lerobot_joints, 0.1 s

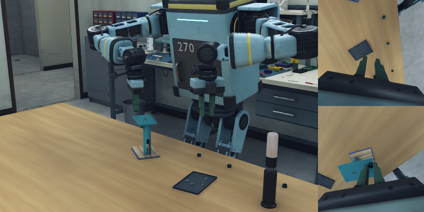R joints 89 27 -98 112 77 -82 -64, 366 -78 179, 0 0 -100, -50 -87 0, 14. L joints 94 65 -94 123 -97 84 -62, 366 297 232, 0 -1 -100, -87 50 0, 23. Torso joints 510. Base. Camera 1469 1200 650, -67 -69 -27, -72 70 -1
{"right_j1.pos": 89.5, "right_j2.pos": 27.4, "right_j3.pos": -97.7, "right_j4.pos": 111.8, "right_j5.pos": 77.3, "right_j6.pos": -81.9, "right_j7.pos": -64.1, "right_grip.pos": 13, "left_j1.pos": 94.0, "left_j2.pos": 64.8, "left_j3.pos": -93.9, "left_j4.pos": 122.6, "left_j5.pos": -96.7, "left_j6.pos": 83.7, "left_j7.pos": -61.7, "left_grip.pos": 21, "t1.pos": 510.5, "forward.pos": 0.0, "left.pos": 0.0, "turn_left.pos": 0.0}

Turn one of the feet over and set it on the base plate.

{"right_j1.pos": 88.3, "right_j2.pos": 27.0, "right_j3.pos": -98.4, "right_j4.pos": 110.8, "right_j5.pos": 76.2, "right_j6.pos": -81.2, "right_j7.pos": -64.5, "right_grip.pos": 0, "left_j1.pos": 94.0, "left_j2.pos": 64.8, "left_j3.pos": -93.9, "left_j4.pos": 122.6, "left_j5.pos": -96.6, "left_j6.pos": 83.7, "left_j7.pos": -61.7, "left_grip.pos": 21, "t1.pos": 510.6, "forward.pos": -0.1, "left.pos": 0.1, "turn_left.pos": 0.0}
